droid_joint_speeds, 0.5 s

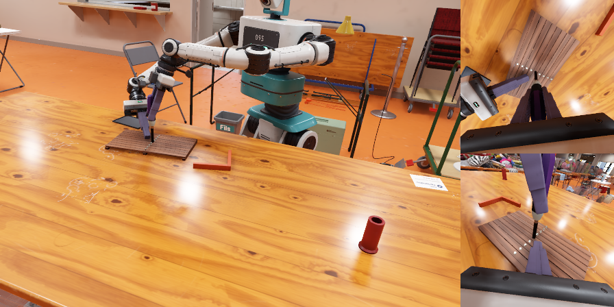R joints 60 36 -76 58 -47 50 -85, 611 -109 32, 23 82 -53, 96 -27 1, 0. L joints 85 -3 -84 55 -111 78 -135, 615 -67 128, 33 -9 -94, 26 97 0, 27. Torso joints 321. Base. Camera 1171 1006 570, -60 -67 -44, -76 64 7

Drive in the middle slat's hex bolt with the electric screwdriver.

[0.00, 0.00, 0.00, 0.00, 0.00, 0.00, 0.00, 1.00, 0.00, 0.00, 0.00, 0.00, 0.00, 0.00, 0.00, 1.00, 0.000, 0.000, 0.000, 0.000]
